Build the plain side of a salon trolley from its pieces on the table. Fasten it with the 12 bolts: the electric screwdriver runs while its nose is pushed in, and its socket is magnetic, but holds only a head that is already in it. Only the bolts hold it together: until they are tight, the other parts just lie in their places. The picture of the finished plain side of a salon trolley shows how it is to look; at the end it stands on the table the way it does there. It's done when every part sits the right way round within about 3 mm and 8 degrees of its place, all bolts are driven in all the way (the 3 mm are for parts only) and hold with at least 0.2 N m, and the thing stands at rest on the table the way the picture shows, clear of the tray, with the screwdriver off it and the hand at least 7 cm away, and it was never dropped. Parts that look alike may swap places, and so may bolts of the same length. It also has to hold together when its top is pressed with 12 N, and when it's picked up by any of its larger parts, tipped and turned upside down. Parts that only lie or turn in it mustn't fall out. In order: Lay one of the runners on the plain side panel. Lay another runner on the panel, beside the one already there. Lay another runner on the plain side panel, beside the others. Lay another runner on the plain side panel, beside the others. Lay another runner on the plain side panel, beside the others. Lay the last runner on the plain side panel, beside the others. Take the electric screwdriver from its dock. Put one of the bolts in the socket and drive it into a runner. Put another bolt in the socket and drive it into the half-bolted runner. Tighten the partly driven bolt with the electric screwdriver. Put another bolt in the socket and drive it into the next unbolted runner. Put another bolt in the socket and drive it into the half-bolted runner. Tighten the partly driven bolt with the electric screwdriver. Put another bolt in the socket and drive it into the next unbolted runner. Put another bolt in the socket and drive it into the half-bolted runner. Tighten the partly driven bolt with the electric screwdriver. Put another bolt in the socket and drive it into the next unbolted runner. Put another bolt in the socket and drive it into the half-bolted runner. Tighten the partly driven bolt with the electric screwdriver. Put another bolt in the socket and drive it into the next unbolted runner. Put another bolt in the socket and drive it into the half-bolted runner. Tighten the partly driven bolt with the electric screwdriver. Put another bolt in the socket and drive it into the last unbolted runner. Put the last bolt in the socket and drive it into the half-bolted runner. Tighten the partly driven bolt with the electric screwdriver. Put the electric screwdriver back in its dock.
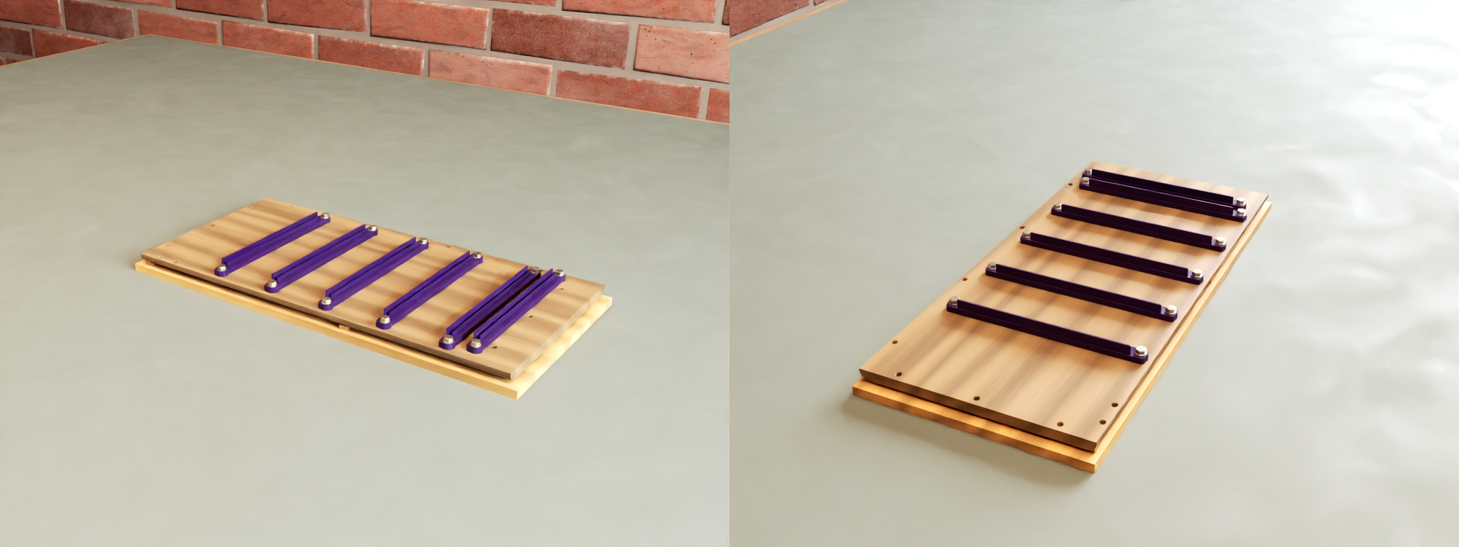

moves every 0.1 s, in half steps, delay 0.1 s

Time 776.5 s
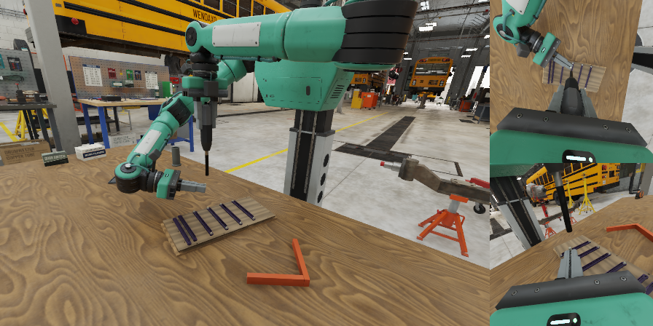C520 R472578403598518513513501401002e430531481 L473531403500600500583500556030e547481347

R503498501500500500500
hold
hold
hold
hold
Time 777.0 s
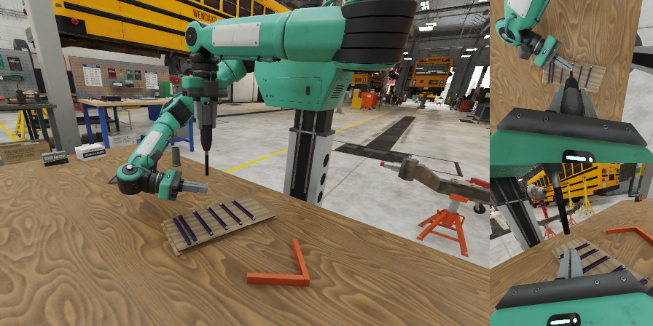C520 R473578403598517513513500401002e431531481 L473531403500600500583500556030e547481347

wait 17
L503506501
L502520504
L502526504
L503524501
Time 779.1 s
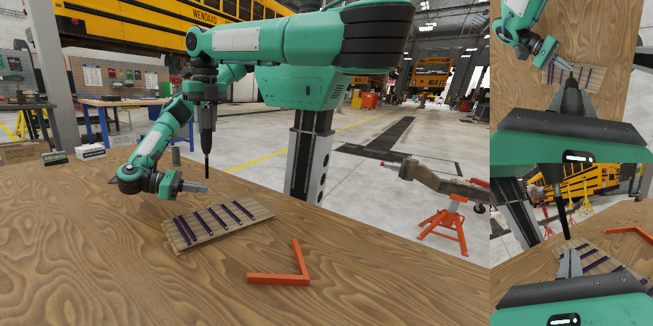C520 R473578403598517513513500401002e431531481 L473534403500600500583500556030e547482347

L503518501
L503510501
L500502500
R501496502
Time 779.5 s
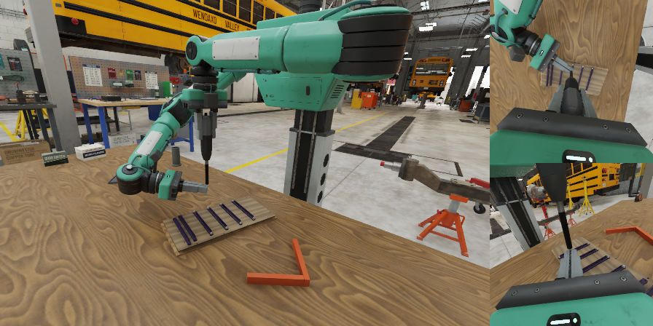C520 R473578403598517513513500401002e431531481 L473538403500600500583500556030e547485347

L502498499
L505498497
L506498499498496501500
L505498502498488501500
